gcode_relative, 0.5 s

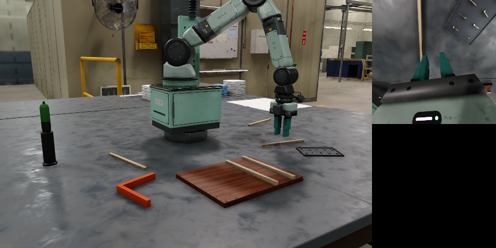R 336 246 69, 0 0 -100, 99 13 0, 28. Camera 1164 -663 371, -85 48 -22, 50 87 0

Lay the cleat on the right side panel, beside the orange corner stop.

G91 G1 X-24.3 Y47.1 Z-27.6 A-0.4 B-0.2 C-14.0 S28.5
